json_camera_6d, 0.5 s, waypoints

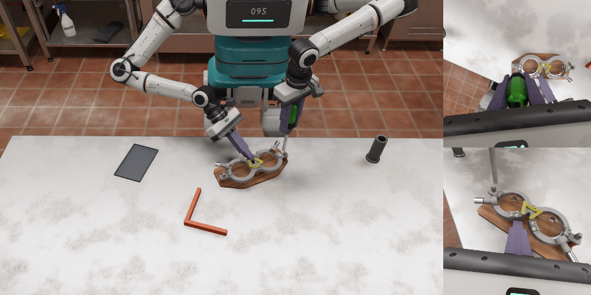R 96 34 1261, 60 78 16, -62 59 -53, 0. L 206 -68 1140, -1 67 74, -82 42 -39, 33. Base. Camera 984, 0 -67 -74
{"right": {"position": [0.096, 0.034, 1.261], "rotation": [0.508, -0.214, -0.835, -0.618, 0.585, -0.526], "gripper": 0.000}, "left": {"position": [0.206, -0.068, 1.140], "rotation": [0.571, 0.613, -0.546, -0.821, 0.421, -0.386], "gripper": 0.033}, "base": [0.000, 0.000, 0.000]}

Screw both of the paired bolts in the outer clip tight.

{"right": {"position": [0.092, 0.042, 1.272], "rotation": [0.523, -0.183, -0.832, -0.622, 0.586, -0.520], "gripper": 0.000}, "left": {"position": [0.195, -0.056, 1.143], "rotation": [0.571, 0.614, -0.545, -0.821, 0.421, -0.386], "gripper": 0.010}, "base": [0.000, 0.000, 0.000]}
